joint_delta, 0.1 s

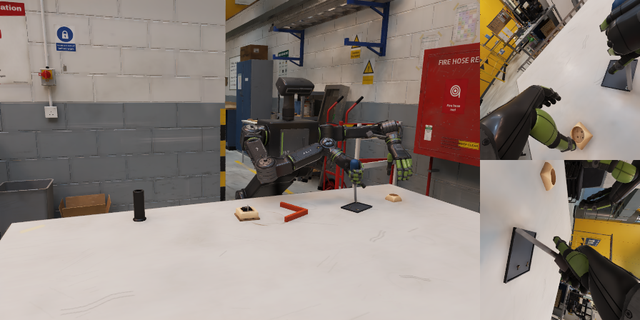R joints 70 11 -71 107 17 -87 1, 536 42 102, 69 -38 -61, 48 88 -1, 0, tips 66 96 79, 21 37 82, 6 30 71, -10 27 66, -27 39 74. L joints 100 67 -89 111 78 -66 32, 501 276 120, 0 1 -100, -97 26 0, 85, tips 15 3 125, 21 -97 125, 4 -97 125, -12 -98 122, -28 -97 106. Torso joints 250. Base. Camera 1661 -869 468, -92 34 -19, 34 94 1

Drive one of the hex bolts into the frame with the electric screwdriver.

R527473458506457473477500t498500501i500499494m500501494r500501495l500501498 L500500500500500500500501t500500500i500500500m500500500r500500500l500498500 B500500500
